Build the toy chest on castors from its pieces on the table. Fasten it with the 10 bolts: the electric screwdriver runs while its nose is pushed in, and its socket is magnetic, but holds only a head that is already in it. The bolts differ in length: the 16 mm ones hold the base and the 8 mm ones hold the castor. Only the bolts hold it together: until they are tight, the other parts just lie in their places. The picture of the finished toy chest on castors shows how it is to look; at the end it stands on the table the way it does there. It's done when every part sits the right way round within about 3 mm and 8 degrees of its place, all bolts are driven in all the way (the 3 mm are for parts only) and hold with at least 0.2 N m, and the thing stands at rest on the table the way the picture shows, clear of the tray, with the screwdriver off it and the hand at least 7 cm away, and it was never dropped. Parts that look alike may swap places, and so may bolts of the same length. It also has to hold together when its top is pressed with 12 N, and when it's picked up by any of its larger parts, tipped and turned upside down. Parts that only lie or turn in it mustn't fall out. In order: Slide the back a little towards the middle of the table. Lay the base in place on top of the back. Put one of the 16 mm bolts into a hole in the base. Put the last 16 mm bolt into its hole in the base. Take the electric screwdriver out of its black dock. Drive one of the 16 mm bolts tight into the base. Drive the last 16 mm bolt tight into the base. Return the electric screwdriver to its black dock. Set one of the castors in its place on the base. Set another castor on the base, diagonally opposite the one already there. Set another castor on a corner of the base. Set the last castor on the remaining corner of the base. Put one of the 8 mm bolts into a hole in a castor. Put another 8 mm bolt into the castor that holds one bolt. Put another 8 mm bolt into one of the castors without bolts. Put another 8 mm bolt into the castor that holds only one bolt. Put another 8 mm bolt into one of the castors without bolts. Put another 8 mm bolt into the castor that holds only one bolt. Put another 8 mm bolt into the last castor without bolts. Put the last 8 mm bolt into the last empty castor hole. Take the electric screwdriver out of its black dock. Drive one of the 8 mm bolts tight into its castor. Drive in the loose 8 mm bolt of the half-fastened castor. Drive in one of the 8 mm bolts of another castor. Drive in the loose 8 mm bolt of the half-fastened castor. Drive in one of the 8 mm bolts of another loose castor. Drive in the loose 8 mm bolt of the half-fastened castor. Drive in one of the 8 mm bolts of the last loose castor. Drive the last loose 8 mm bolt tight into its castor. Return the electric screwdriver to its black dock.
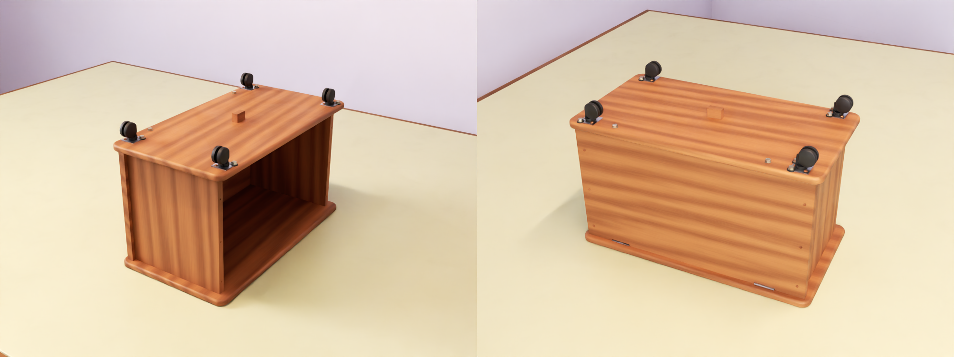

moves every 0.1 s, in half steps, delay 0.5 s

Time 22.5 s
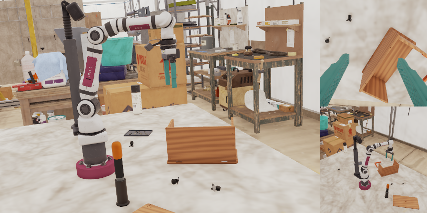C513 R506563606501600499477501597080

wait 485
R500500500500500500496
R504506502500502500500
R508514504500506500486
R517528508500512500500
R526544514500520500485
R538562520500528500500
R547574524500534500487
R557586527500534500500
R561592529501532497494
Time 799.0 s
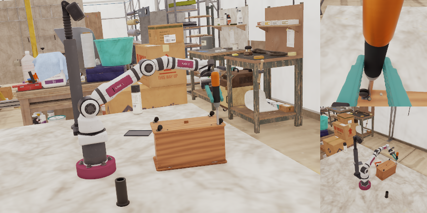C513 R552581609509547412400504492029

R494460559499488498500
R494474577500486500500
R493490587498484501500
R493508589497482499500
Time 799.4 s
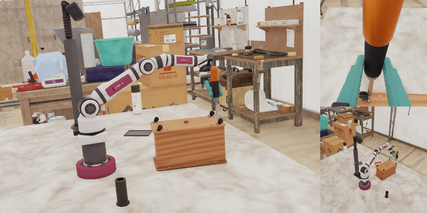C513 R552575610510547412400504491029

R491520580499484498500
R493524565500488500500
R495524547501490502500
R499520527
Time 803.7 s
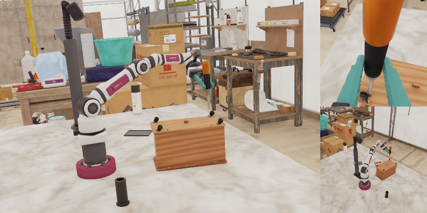C513 R549574645530545416405504468029

hold
hold
hold
hold
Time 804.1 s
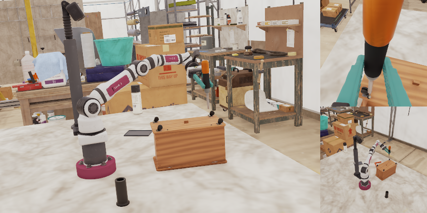C513 R549574648532545416406504467029

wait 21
R500500500
R498504501
R494508502
R492512503
R491518504
R492520503
R494518502
R497512502
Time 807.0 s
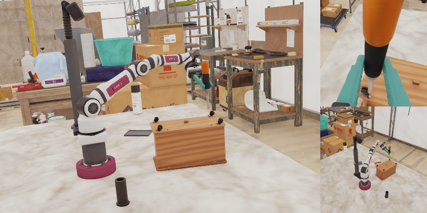C513 R548574648532544416406504467029

R499508503
hold
hold
hold
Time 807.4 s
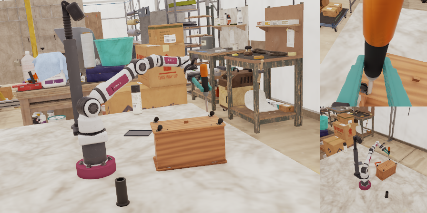C513 R547578649532544416406504467029

hold
hold
hold
hold
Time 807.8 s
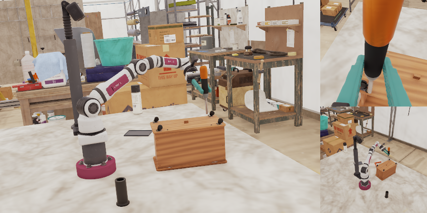C513 R547579649532545416406504467029

hold
hold
R500500500
R502502499
R502504499
hold
R500502500
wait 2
R502500499
R504500499
hold
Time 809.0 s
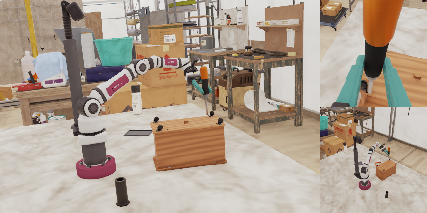C513 R547580649532544416406504467029

R503500501
hold
R503498501
hold
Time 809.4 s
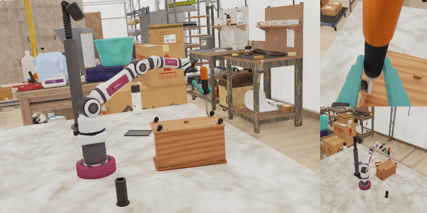C513 R547580649532545416406504467029

R502496499
R500494500
R500490500
R498488501
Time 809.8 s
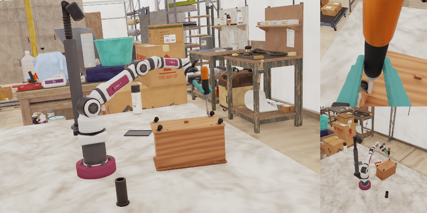C513 R548580649531544416406504467029

R500484500
R502478499
R502474496
R502478496497500499500
